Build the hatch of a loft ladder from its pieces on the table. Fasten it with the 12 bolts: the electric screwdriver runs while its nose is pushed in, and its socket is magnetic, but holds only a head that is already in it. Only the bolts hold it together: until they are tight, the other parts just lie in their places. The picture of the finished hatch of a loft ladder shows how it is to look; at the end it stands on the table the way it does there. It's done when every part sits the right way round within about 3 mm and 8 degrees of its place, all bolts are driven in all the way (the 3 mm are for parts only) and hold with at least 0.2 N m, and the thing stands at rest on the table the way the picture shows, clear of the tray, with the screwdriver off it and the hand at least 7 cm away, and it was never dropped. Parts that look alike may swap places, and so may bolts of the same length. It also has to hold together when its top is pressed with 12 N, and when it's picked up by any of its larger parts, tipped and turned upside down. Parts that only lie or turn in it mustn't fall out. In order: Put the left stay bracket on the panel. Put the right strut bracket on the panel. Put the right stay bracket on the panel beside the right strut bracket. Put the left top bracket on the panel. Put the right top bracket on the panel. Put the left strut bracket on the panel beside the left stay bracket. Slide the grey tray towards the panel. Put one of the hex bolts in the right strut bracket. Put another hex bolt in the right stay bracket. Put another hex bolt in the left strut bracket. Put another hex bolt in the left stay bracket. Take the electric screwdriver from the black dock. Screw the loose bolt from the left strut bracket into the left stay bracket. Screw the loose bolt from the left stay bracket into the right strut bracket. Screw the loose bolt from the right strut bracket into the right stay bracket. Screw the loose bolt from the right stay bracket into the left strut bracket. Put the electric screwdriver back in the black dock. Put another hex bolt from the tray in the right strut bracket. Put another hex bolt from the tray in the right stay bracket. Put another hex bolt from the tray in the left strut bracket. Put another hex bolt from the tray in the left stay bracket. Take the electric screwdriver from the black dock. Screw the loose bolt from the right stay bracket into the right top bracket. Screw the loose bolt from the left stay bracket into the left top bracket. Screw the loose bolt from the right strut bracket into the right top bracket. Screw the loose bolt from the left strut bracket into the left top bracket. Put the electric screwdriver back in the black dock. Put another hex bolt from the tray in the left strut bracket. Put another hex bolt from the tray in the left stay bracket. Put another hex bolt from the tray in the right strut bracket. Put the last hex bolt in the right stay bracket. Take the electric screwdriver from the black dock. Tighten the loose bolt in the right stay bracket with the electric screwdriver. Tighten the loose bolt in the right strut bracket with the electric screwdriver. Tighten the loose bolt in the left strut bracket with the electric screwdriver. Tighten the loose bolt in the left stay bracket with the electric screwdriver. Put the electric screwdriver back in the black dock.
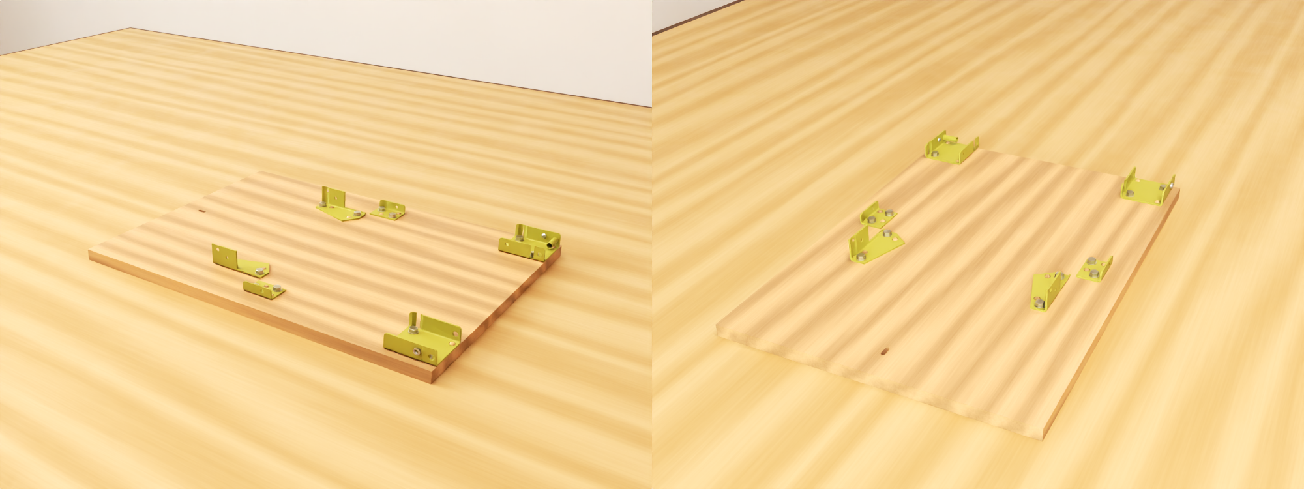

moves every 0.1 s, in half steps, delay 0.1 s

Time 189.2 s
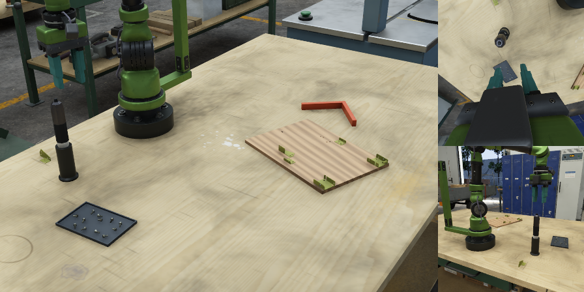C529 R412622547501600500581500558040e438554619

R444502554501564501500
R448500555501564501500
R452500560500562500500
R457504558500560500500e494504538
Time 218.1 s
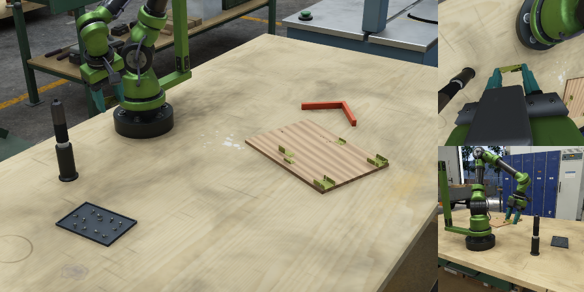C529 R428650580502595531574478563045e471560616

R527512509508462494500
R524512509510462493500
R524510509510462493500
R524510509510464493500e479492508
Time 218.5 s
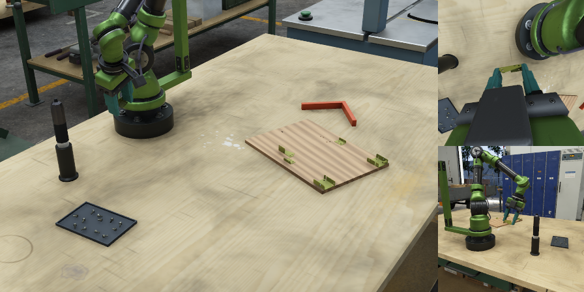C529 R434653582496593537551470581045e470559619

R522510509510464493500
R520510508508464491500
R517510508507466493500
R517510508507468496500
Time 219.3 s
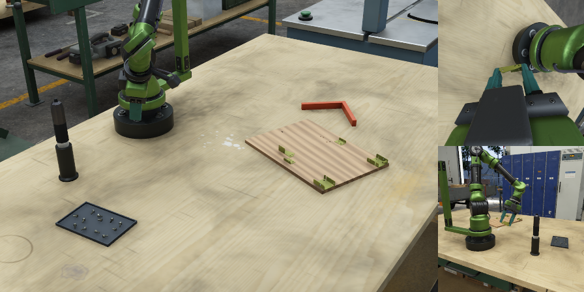C529 R442657586483589543501457590045e465558621

R516508507513468495500
R514508508511470494500
R514510508511472494500
R514510508510472493500
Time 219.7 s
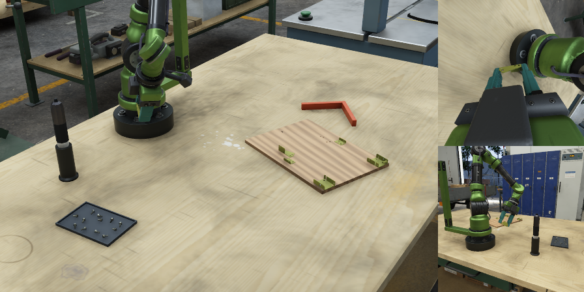C529 R446659588475585546478449583045e460556618

R513508507507472493500
R512508508505472494500
R510508507506474497500
R510508507506474497500
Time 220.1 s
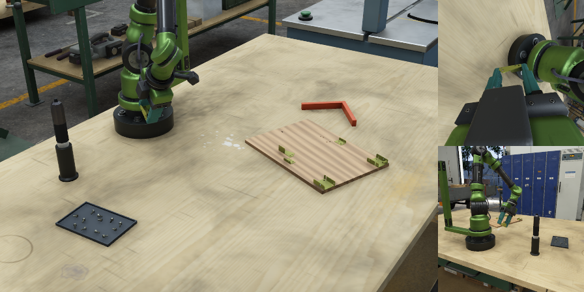C529 R449661589469584545459446573045e461557618

R511506505508474497500
R511506505511474497500
R511506505513474498500
R511508505511474500500
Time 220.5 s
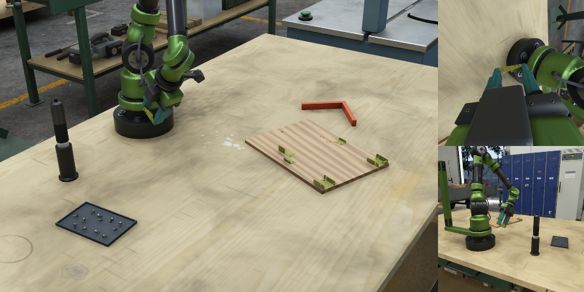C529 R451662591462582543444443560045e465558618

R511508505511476500500
R511508505513476501500
R511508505513476498500
R511506505511478497500
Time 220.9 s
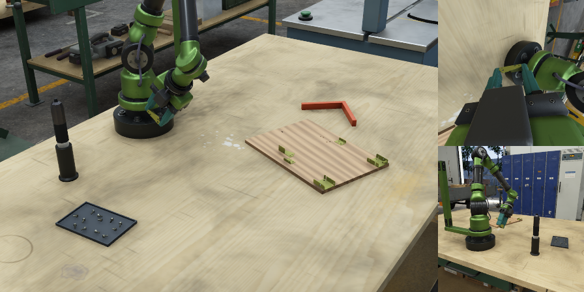C529 R454664592454578542434438542045e472560618

R511504505508478494500
R511504505508478494500
R511506505508478494500
R510506504510478495500
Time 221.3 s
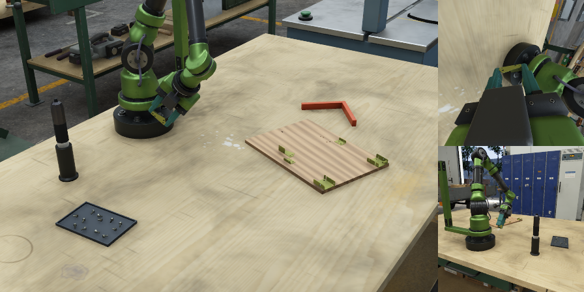C529 R456665593449576540426438525045e473561618

R510506504508476497500
R511506502508476500500
R511506502510478501500
R510506504510478501500
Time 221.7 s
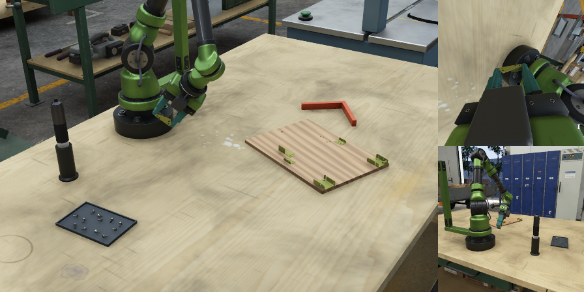C529 R459667594444575535422438507045e475562619

R511504502510478504500
R513504504510478507500
R513506504510478507500
R511506505511478502500
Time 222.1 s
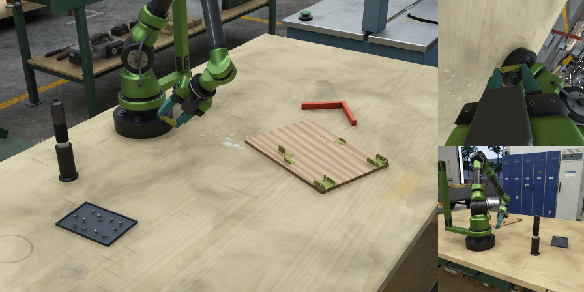C529 R461668595436571531424436489045e480564620

R513506504511480500500
R513508504513480498500
R514508505514478497500
R514506505513478498500
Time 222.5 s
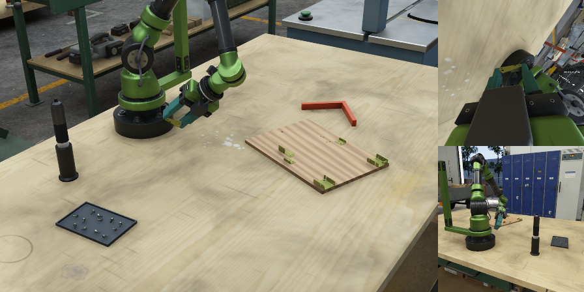C529 R464669596431567526428437471045e484567621

R514506505511478500500
R516508507513476501500
R516508507511476502500
R516506504507476504500
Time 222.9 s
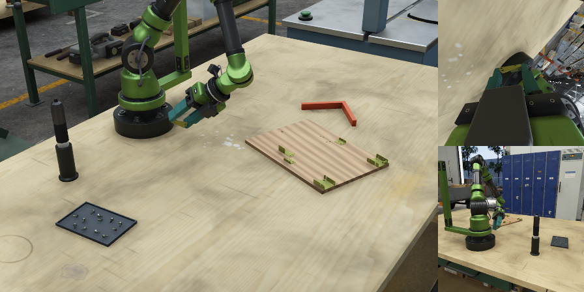C529 R467671597427565520434441453045e486568622

R516506504507476504500
R516506507507476507500
R513506504506482505500
hold
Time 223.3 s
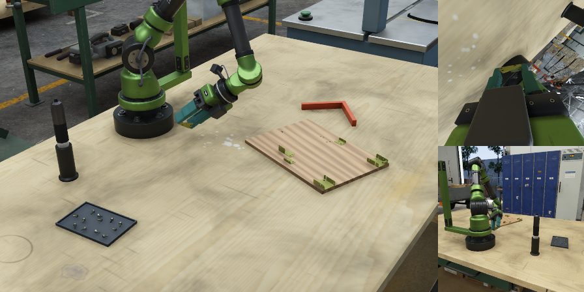C529 R471672598422562510447442438045e489571624

hold
hold
hold
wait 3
R503500503501494501500
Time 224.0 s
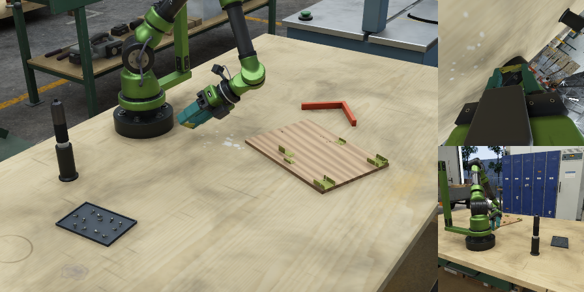C529 R471673598421561508449443436045e490571625

R512500508507484504500
R520500511511478505500
R524502512514476505500
R524502512517474505500
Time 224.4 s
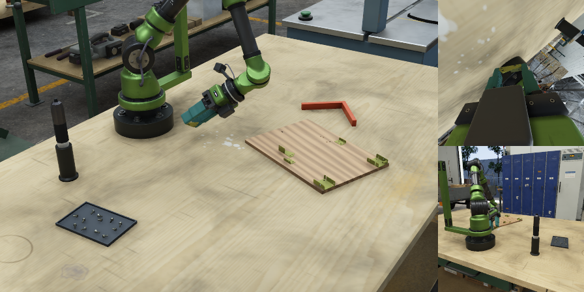C529 R474673600419558502459445427045e491572626

R524502512516472507500e510512518
R524502512511472505500
R524502512511474505500
R524500512510474507500
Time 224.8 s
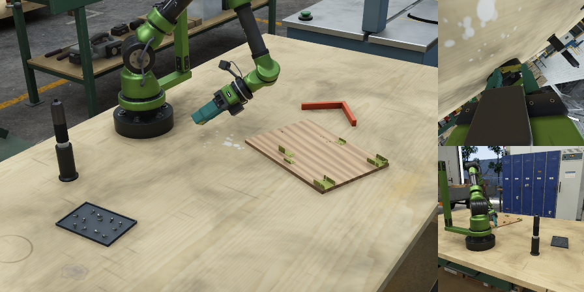C529 R480673603417555491478453415045e493575630

R525500515510472507500
R526502519510470507500
R526502522513470509500
R531500526515470511500e510512510
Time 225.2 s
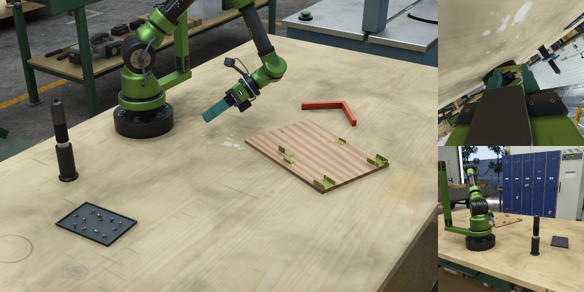C529 R486673606418552477500459409045e495577634

R532502527515470511500
R532502527515470511500e510512507
R533502529513468509500e511512502
R536504531513468509500
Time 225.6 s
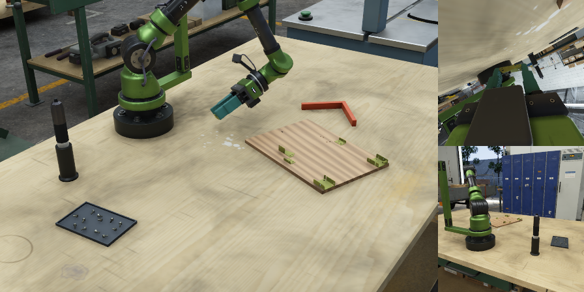C529 R493673612420548463525471408045e497580636

R541506535512468511500e513522515
R549508541510468512500e523530511
R561512549512466514500
R564516555513466515500e530550517
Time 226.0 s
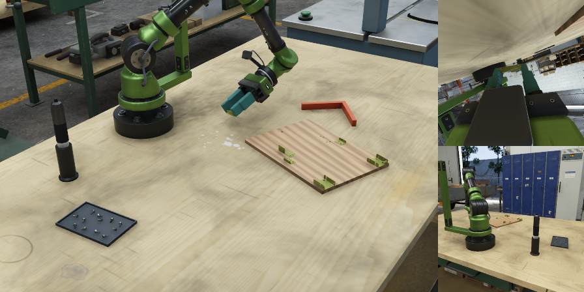C529 R503675621427545448549482415045e500584638

R564518557513466515500e532554513
R560516553512468514500e526552516
R551514545509472511500e519544518
R536512531507480507500e513532509
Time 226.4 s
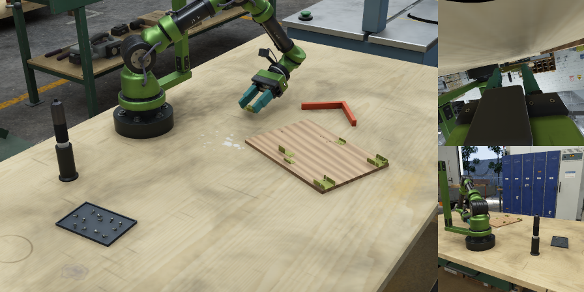C529 R516678633437543436570496429045e506595642

R520506516506488503500
R509502505
hold
hold
